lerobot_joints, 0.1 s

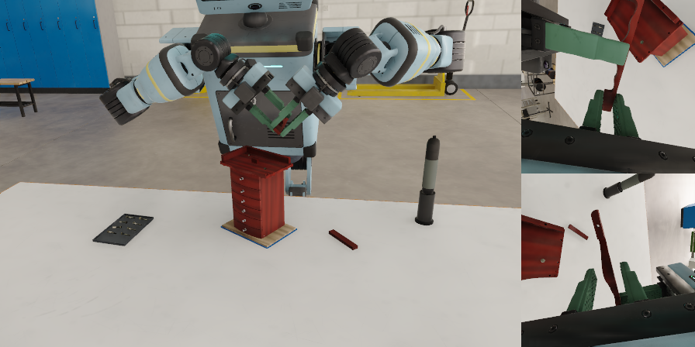R joints 103 11 -62 97 -93 72 81, 468 123 320, 1 71 -71, 0 71 71, 35. L joints 127 49 -93 95 -48 63 39, 531 137 323, 0 -71 -70, 1 70 -71, 16. Torso joints 420. Base. Camera 1378 272 575, -90 -19 -38, -20 98 -4
{"right_j1.pos": 103.3, "right_j2.pos": 11.5, "right_j3.pos": -62.3, "right_j4.pos": 96.5, "right_j5.pos": -93.1, "right_j6.pos": 71.7, "right_j7.pos": 80.8, "right_grip.pos": 32, "left_j1.pos": 127.0, "left_j2.pos": 48.9, "left_j3.pos": -93.3, "left_j4.pos": 94.6, "left_j5.pos": -48.3, "left_j6.pos": 63.3, "left_j7.pos": 38.5, "left_grip.pos": 14, "t1.pos": 419.6, "forward.pos": 0.0, "left.pos": 0.0, "turn_left.pos": 0.0}

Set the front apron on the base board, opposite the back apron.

{"right_j1.pos": 103.3, "right_j2.pos": 11.5, "right_j3.pos": -62.3, "right_j4.pos": 96.5, "right_j5.pos": -93.1, "right_j6.pos": 71.7, "right_j7.pos": 80.8, "right_grip.pos": 0, "left_j1.pos": 127.0, "left_j2.pos": 48.9, "left_j3.pos": -93.3, "left_j4.pos": 94.5, "left_j5.pos": -48.3, "left_j6.pos": 63.3, "left_j7.pos": 38.5, "left_grip.pos": 0, "t1.pos": 419.6, "forward.pos": -0.1, "left.pos": 0.0, "turn_left.pos": 0.0}
